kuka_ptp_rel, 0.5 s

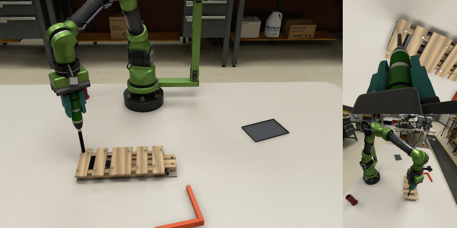R joints 14 19 -13 89 -21 86 94, 393 -171 216, 0 0 -100, -57 82 0, 31. Camera 1177 86 723, -83 2 -56, 3 100 0

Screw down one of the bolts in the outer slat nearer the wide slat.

PTP_REL {A1 0.28, A2 -1.75, A3 -0.32, A4 3.80, A5 0.76, A6 -2.62, A7 0.23}
GRIP(0.2)
